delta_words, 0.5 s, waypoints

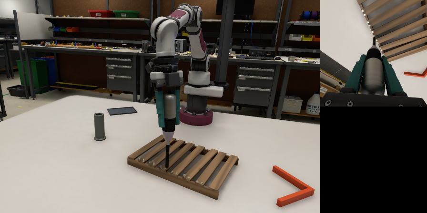R 32 238 600, 9 98 -16, 89 0 46, 36. Camera 428, 1 31 95, 100 -3 0

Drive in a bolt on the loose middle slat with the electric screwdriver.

R left 3 away 5 close 10
